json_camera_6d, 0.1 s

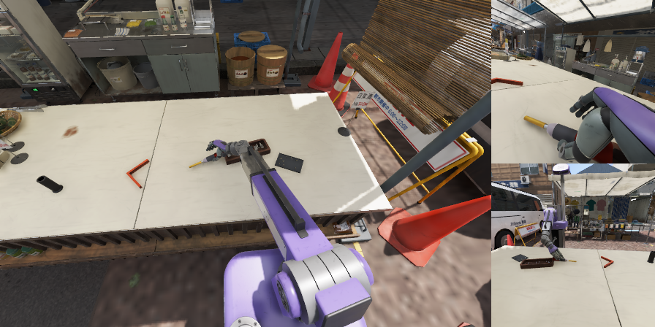R -190 -52 1056, -57 54 62, -50 -82 26, 54, tips 15 13 122, 22 82 123, 4 82 123, -13 83 120, -28 84 106. Base. Head -5 54. Camera 1653, 0 -59 -81
{"arm": {"position": [-0.190, -0.052, 1.056], "rotation": [-0.652, 0.164, -0.740, -0.503, -0.824, 0.260], "gripper": 0.054, "thumb": [0.015, 0.013, 0.122], "index": [0.022, 0.082, 0.123], "middle": [0.004, 0.082, 0.123], "ring": [-0.013, 0.083, 0.120], "little": [-0.028, 0.084, 0.106]}, "base": [0.000, 0.000, 0.000], "head": [-0.088, 0.942]}

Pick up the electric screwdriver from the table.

{"arm": {"position": [-0.190, -0.048, 1.059], "rotation": [-0.654, 0.165, -0.738, -0.505, -0.822, 0.263], "gripper": 0.054, "thumb": [0.015, 0.014, 0.122], "index": [0.021, 0.081, 0.123], "middle": [0.004, 0.082, 0.123], "ring": [-0.013, 0.082, 0.120], "little": [-0.028, 0.083, 0.106]}, "base": [0.000, 0.000, 0.000], "head": [-0.088, 0.942]}
